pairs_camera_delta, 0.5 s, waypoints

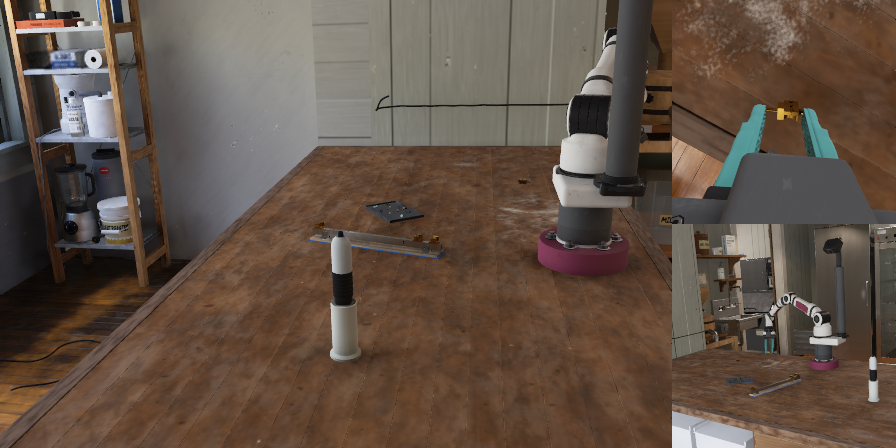R 674 -102 1779, -30 93 22, -23 -29 93, 34. Camera 516, -4 -95 -31

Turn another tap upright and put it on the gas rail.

position x=-142 y=-80 z=+48 rotation rx=-1.8 ry=+7.0 rz=-31.6 grip=-3
